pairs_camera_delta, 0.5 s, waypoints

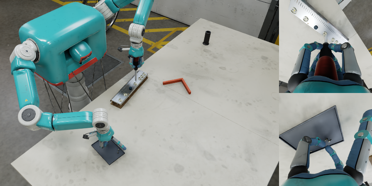R -156 242 1280, 6 62 78, 45 -72 54, 4, tips 0 -9 111, 97 0 108, 0 9 111, -96 0 108. L -19 -160 1461, -3 73 69, -78 -44 44, 22, tips 0 19 121, 18 0 122, 0 -17 121, -18 0 121. Base. Camera 1091, 0 -71 -70

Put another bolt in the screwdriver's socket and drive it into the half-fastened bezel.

R: position x=+0 y=+0 z=+0 grip=+1 thumb thumb_x=+0 thumb_y=+0 thumb_z=+0 index index_x=+0 index_y=+0 index_z=+0 middle middle_x=+0 middle_y=+1 middle_z=+1 ring ring_x=+0 ring_y=+0 ring_z=+0 | L: position x=-1 y=+9 z=+8 grip=-15 thumb thumb_x=+1 thumb_y=-21 thumb_z=-13 index index_x=-32 index_y=+1 index_z=-23 middle middle_x=+4 middle_y=+29 middle_z=-20 ring ring_x=+32 ring_y=+1 ring_z=-23 | base forward=+0 left=+0 turn_left=+0.0
